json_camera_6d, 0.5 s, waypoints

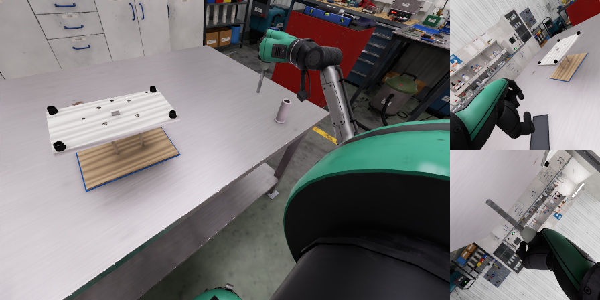R 140 -325 606, 10 -64 76, -99 -5 10, 0, tips 35 64 103, 20 39 66, 6 37 66, -9 34 62, -22 32 59. L -481 118 148, -14 40 91, 7 92 -39, 17, tips 17 -24 107, 17 -70 108, 7 -43 74, -10 -40 66, -21 -39 60. Base. Head -42 39. Camera 496, 11 -69 -72
{"right": {"position": [0.140, -0.325, 0.606], "rotation": [0.025, 0.767, 0.641, -0.994, -0.048, 0.096], "gripper": 0.000, "thumb": [0.035, 0.064, 0.103], "index": [0.020, 0.039, 0.066], "middle": [0.006, 0.037, 0.066], "ring": [-0.009, 0.034, 0.062], "little": [-0.022, 0.032, 0.059]}, "left": {"position": [-0.481, 0.118, 0.148], "rotation": [0.987, -0.009, 0.161, 0.072, 0.918, -0.389], "gripper": 0.017, "thumb": [0.017, -0.024, 0.107], "index": [0.017, -0.070, 0.108], "middle": [0.007, -0.043, 0.074], "ring": [-0.010, -0.040, 0.066], "little": [-0.021, -0.039, 0.060]}, "base": [0.000, 0.000, 0.000], "head": [-0.735, 0.681]}

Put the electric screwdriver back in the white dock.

{"right": {"position": [0.242, -0.337, 0.656], "rotation": [-0.010, 0.792, 0.611, -0.921, -0.245, 0.303], "gripper": 0.000, "thumb": [0.034, 0.065, 0.103], "index": [0.021, 0.047, 0.057], "middle": [0.005, 0.045, 0.061], "ring": [-0.010, 0.042, 0.056], "little": [-0.022, 0.040, 0.048]}, "left": {"position": [-0.482, 0.119, 0.148], "rotation": [0.987, -0.009, 0.161, 0.072, 0.918, -0.389], "gripper": 0.017, "thumb": [0.017, -0.024, 0.106], "index": [0.017, -0.070, 0.108], "middle": [0.007, -0.043, 0.073], "ring": [-0.010, -0.040, 0.066], "little": [-0.021, -0.040, 0.059]}, "base": [0.000, 0.000, 0.000], "head": [-0.735, 0.681]}
